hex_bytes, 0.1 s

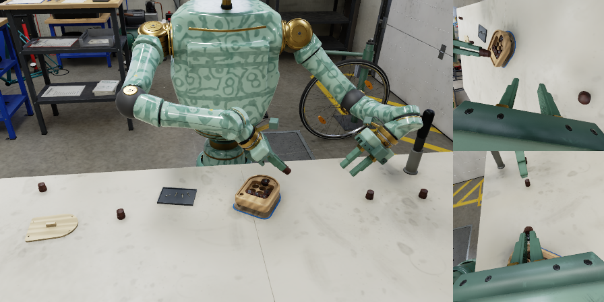R 163 620 915, 70 71 7, 11 -1 -99, 7. L 373 635 922, -66 75 -7, 75 66 9, 38. Camera 756, 0 53 85, 100 0 0

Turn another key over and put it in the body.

78A7E67DB7F56657FEF667F28C27D36568017FEA69
